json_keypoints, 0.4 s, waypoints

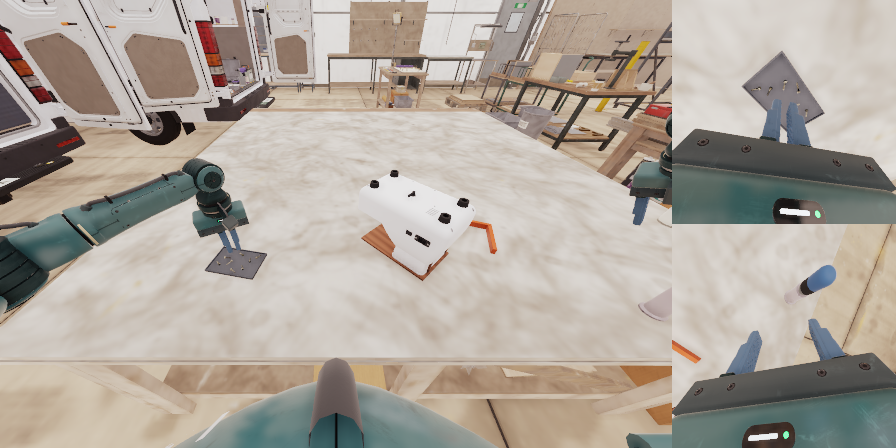R 447 -644 243, -8 -47 -88, -77 -53 36, 66. L 536 275 86, 0 0 -100, -47 88 0, 10. Base. Head 0 40. Camera 114 0 517, 77 0 -64, 0 -100 0
{"right": {"points": [456.3, -587.3, 348.7, 479.6, -621.2, 228.0, 413.7, -667.2, 258.9]}, "left": {"points": [535.8, 275.5, 205.6, 528.7, 288.6, 85.6, 542.7, 262.3, 85.6]}, "base": [0.0, 0.0, 0.000], "head": [0.001, 0.698]}

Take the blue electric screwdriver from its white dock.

{"right": {"points": [448.5, -613.3, 334.5, 474.1, -662.7, 219.8, 395.2, -686.4, 244.7]}, "left": {"points": [535.7, 275.4, 205.7, 528.5, 288.6, 85.7, 542.5, 262.2, 85.7]}, "base": [0.0, -0.2, 0.000]}
